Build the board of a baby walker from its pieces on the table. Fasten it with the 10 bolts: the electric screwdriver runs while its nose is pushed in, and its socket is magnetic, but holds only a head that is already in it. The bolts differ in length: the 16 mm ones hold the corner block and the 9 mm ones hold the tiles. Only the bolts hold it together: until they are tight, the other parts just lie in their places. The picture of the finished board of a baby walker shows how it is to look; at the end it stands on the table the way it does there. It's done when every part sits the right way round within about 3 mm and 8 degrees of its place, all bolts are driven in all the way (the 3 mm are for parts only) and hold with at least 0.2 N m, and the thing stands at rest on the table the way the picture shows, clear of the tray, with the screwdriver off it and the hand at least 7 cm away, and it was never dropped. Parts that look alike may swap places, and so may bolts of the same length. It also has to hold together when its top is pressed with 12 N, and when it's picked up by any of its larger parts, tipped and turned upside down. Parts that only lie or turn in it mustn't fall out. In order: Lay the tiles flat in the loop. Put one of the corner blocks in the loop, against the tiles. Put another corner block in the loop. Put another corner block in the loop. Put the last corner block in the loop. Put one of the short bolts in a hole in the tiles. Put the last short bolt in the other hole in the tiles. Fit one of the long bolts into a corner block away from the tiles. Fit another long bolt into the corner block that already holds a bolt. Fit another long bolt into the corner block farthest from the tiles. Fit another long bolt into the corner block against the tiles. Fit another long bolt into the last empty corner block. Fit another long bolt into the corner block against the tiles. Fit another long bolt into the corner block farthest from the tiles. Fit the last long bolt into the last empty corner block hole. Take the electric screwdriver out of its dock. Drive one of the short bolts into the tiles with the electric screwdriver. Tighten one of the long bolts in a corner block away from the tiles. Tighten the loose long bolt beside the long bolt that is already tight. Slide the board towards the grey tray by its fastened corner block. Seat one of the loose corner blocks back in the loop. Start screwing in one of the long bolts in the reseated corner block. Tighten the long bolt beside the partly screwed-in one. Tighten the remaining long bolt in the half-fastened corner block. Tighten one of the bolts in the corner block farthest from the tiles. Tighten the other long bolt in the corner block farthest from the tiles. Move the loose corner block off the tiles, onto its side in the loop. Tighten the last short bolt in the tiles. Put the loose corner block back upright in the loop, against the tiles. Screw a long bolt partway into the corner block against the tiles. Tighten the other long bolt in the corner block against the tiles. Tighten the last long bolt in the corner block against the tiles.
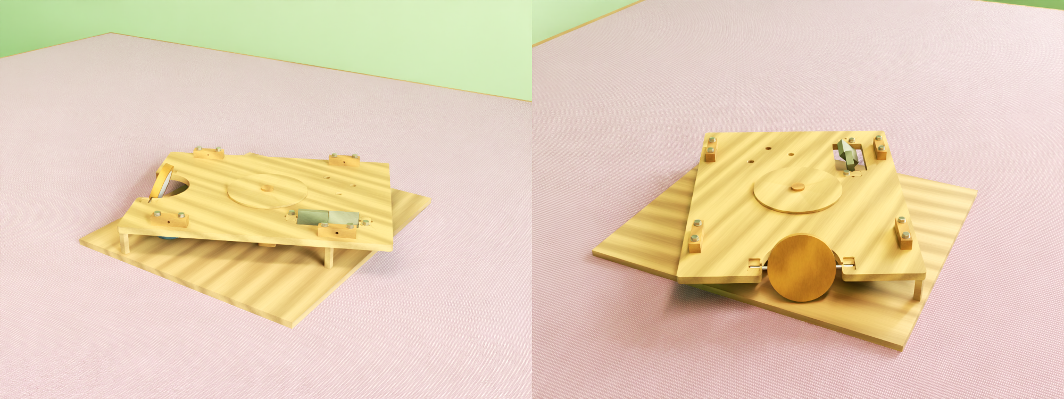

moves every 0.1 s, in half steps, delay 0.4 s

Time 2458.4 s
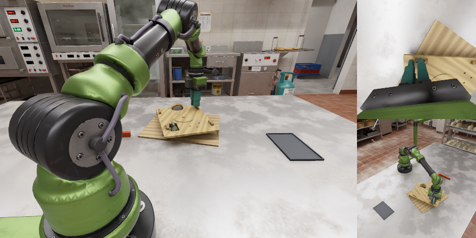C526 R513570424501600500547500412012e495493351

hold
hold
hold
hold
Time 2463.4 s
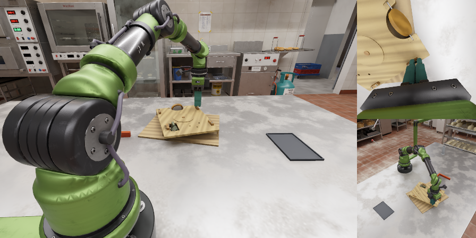C526 R516570424500600500519500598012e481494357

R500500503500448500497
R499500504500430500500
R500500506500422500500
R499500504500420500500
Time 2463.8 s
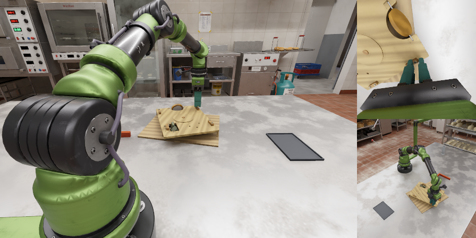C526 R516570424501600500513500599015e481494357

R499500504500420500500
R496498504500420500500
R497498503499420499500
R497498503500420500500
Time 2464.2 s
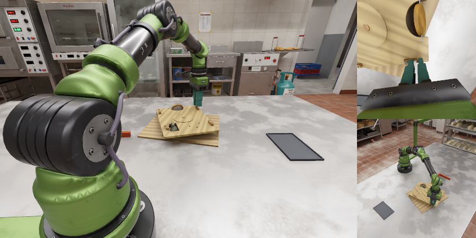C526 R516571425501600500463500593012e483494356

R496500502500420500500
R497500500500420500500
R497500500499420499500
R497502500499420499500
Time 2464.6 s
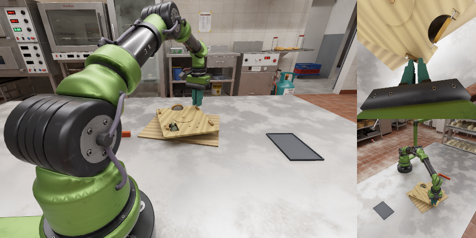C526 R516570426501600500418501557012e486494356

R497502500500420500500
R497500500499420501500
R496498499500420500500
R497500497500420500500
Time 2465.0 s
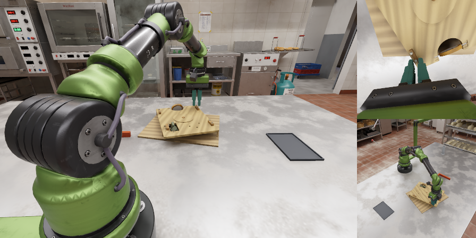C526 R515570426501600500400501501012e488494355

R499500499500420500500
R496500499499420499500
R497500497499420499500
R498500496500420500500
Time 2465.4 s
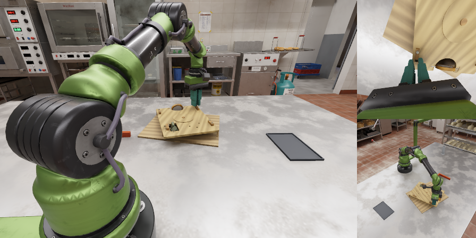C526 R514570426500600500416501445012e489494354

R500500494500420500500
R501500496500420500500
R501500496500420500500
R500500497500422500500
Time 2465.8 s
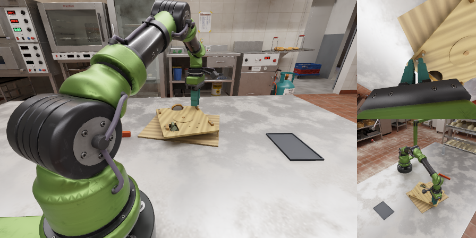C526 R513570425500600500461500408013e491493353

R500500497500434500500
R500500497500450500500
R501500499500470500500
R500500500
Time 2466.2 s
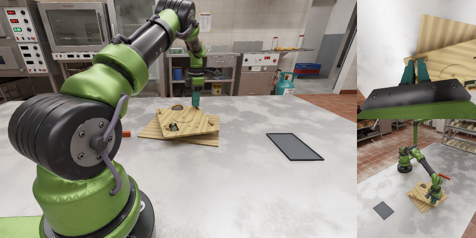C526 R513570424500600500519500402012e494493352

hold
hold
hold
hold
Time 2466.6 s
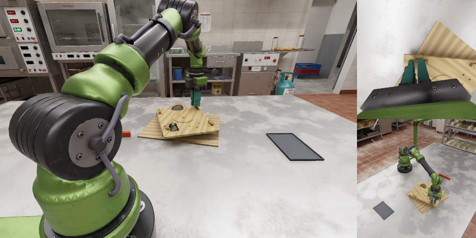C526 R513570424500600500549500413012e495492351

hold
hold
hold
hold
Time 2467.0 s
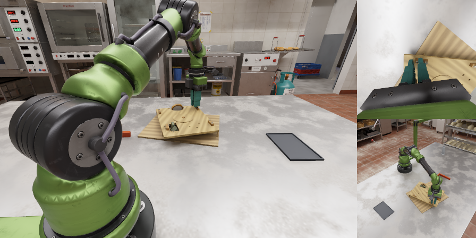C526 R513570424500600500548500413012e495493351

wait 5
R501502499
R500502497500500500497
R500500497500500500508
hold
R501500501500500500497
R501500501500500500497
R500500500
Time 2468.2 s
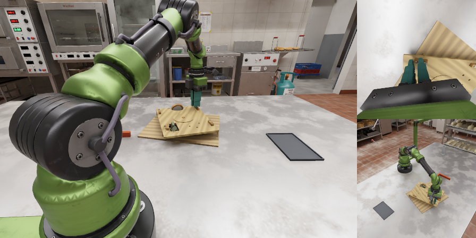C526 R513571423500600500548500412012e495492351

hold
hold
R499500501500506500500
R499500501500520500500
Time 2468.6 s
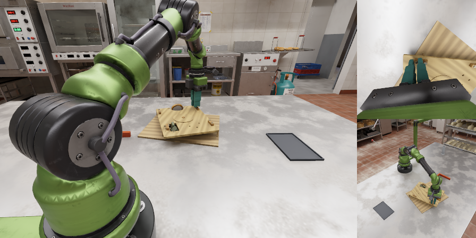C526 R514571423500600500548500412007e495492351

R497500503500538500500
R497500503500558500500
R496500504500572500500
R497500506501580501500
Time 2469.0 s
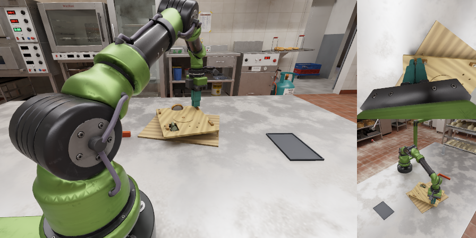C526 R514571423501600500545500411007e495492351

R499500504501580501500
R500498506501580501500
R500498506500580500500
R502498504500580500500
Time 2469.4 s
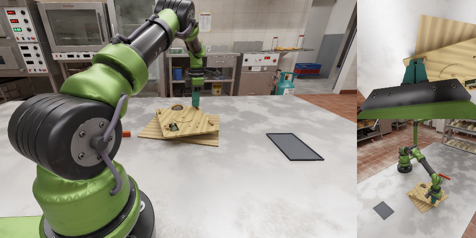C526 R513571424501600500510499400007e493493352

R503498503501580499500
R503496503501580499500
R503498503500580500500
R504498501500580500500
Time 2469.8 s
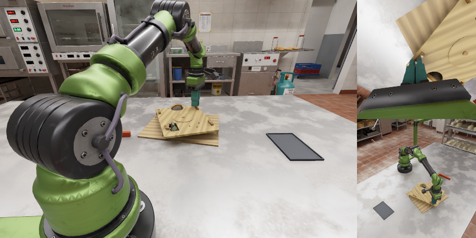C526 R513571425500600499446500416007e491493353

R504500501501580499500
R506498500501580499500
R506498500500580500500
R506498500500580500500
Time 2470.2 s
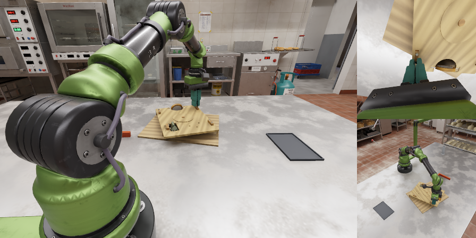C526 R514571425500600500408500460007e489494354

R506500500500580500500
R506498500503580500500
R504498498501580499500e497498500
R504498498500580500500
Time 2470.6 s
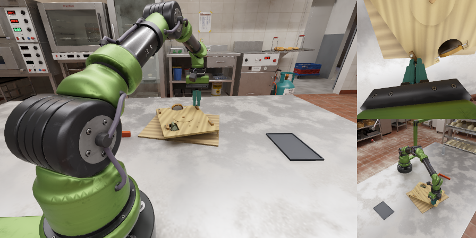C526 R515571425501600500402501518007e487494355

R504500498500580500500
R503500497500580500500
R501500496500580500500
R501500496501580499500
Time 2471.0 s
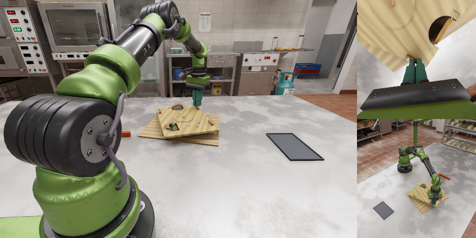C526 R516571425501600500428501570007e485494356

R501500496501574499500
R501500496500560500500
R500500497500542500505
R500500500500522500500
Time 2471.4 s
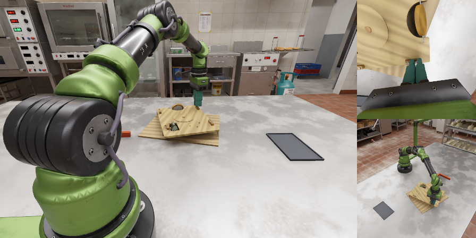C526 R516571424501600500480500598007e484494356

R500500500
hold
R500500500500494500500
R500500500500480500500
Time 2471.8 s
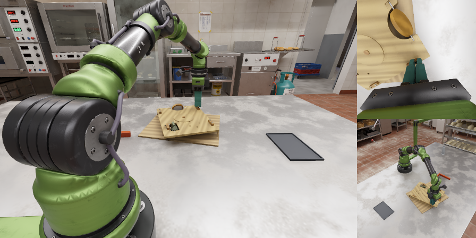C526 R516571424501600500519500598007e481494357

R501500501500462500500
R500500503500440500500
R499500504500426500500
R499498504500420500500
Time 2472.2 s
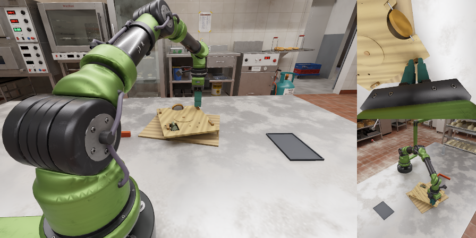C526 R516571424501600500519500598012e481494357

R499498504500420500500
R497500503499420499500
R497502503499420499500
R497500503500420500500
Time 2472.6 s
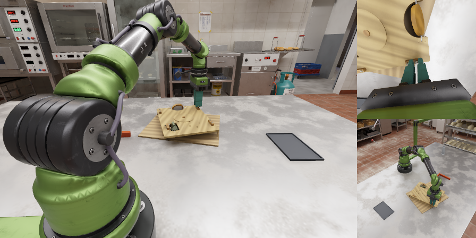C526 R516571424501600500472500596012e483494356

R497500503500420500500
R497498503500420500500
R496500502499420501500
R494500500500420500500
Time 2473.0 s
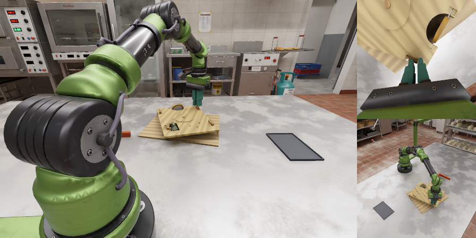C526 R516571425501600500423501564012e485494356

R494500500500420500500
R496500499499420499500
R496502499499420499500
R494502497500420500500
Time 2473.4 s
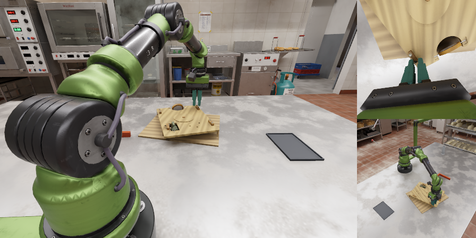C526 R515570426500600500400500510012e488494355

R497500497500420500500
R497498497500420500500
R497498497500420500500
R498500496500422500500
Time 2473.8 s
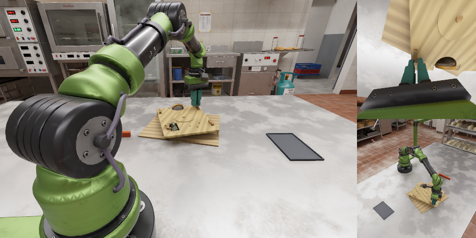C526 R514571426501600500412501453012e489494354

R498502496499422499500
R498502496499420499500
R498500496500420500500
R501498496500420500500
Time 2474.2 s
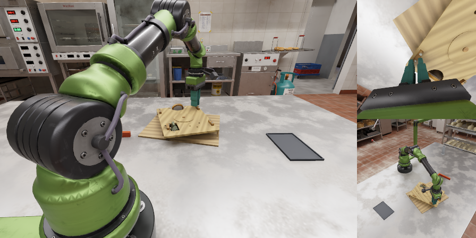C526 R513570425500600500453500412012e491493353

R500500497500424500500
R501500496500440500500
R503500497500458500500
R501500499500478500500
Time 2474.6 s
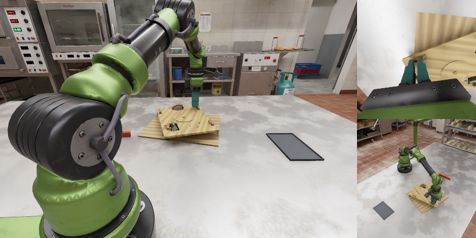C526 R513571424500600500510500400012e493492351

hold
R500500500
hold
hold
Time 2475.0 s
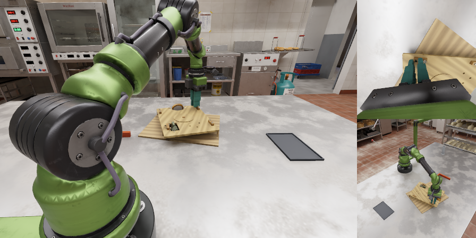C526 R513570423501600500548500412012e495492350

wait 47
R500500503500500500497
hold
R500502500500500500508
hold
R500500500
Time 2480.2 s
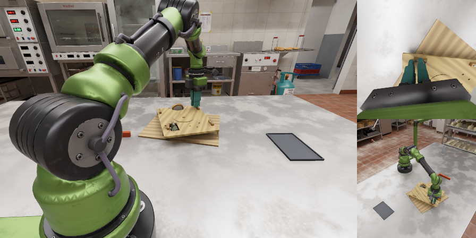C526 R513571423500600500548500412012e495492350

R500498500500500500497
hold
R500500500
hold
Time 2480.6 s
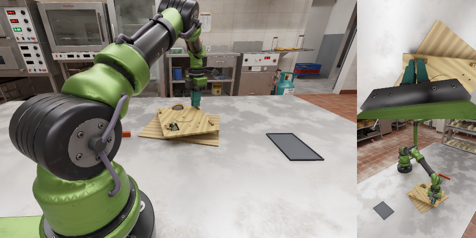C526 R513571423500600500548500413010e495492350

hold
hold
R500500503500510500500
R500500503500526500500
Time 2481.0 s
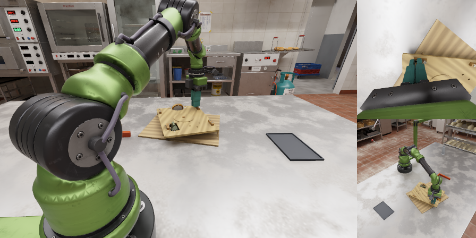C526 R513571423500600500548500412006e495492350

R499500504500548500500
R499500504500566500500
R499500504500576500500
R499498504501580501500
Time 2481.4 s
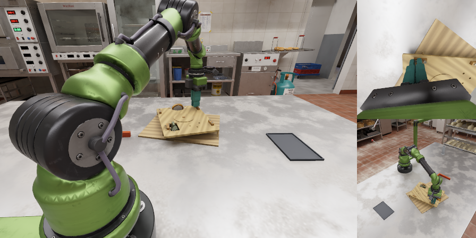C526 R513571423500600500544500410006e495492351

R500500503500580500500
R503500503500580500500
R503500503500580500500
R503500503500580500500
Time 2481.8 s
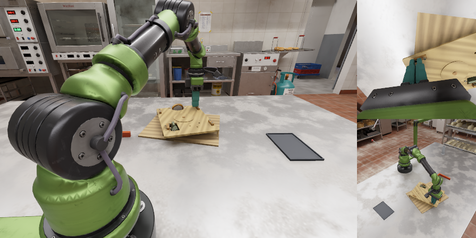C526 R513571424500600500496500400006e493493352

R503500503500580500500
R503502500500580500500
R503502500500580500500
R503502497500580500500
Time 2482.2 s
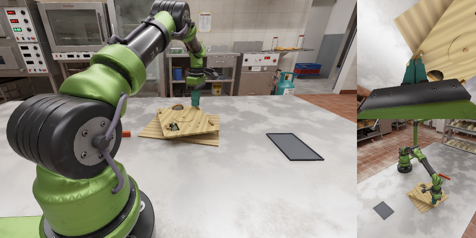C526 R514571425500600500441500419006e491493353

R503500497500580500500
R503500497499582501500
R503500497499582501500
R503500500500580500500
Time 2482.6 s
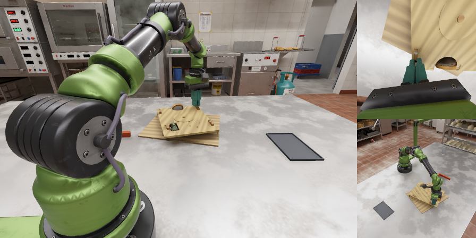C526 R514571426500600501406501465006e489494354

R501500499500580500500
R503500497500580500500
R501500496499580501500
R501500496499580501500e497500500
